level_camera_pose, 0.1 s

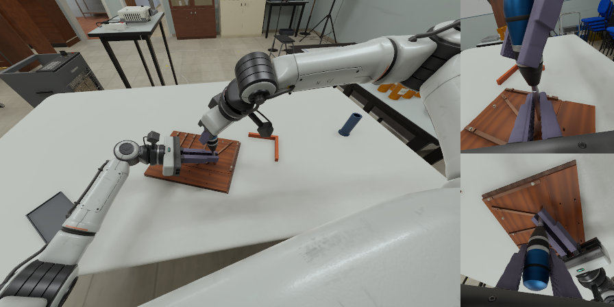R -67 333 349, -42 84 35, -64 0 -76, 37. L -56 426 342, 91 34 23, 24 1 -97, 11. Base. Head -20 50. Camera 492, 0 77 64, 100 0 0
R483583337458584535436500424037 L486607335591534523524501403011 B500500500 E500500

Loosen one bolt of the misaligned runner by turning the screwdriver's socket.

R483583337456584533439500421027 L486607335590534527529501404000
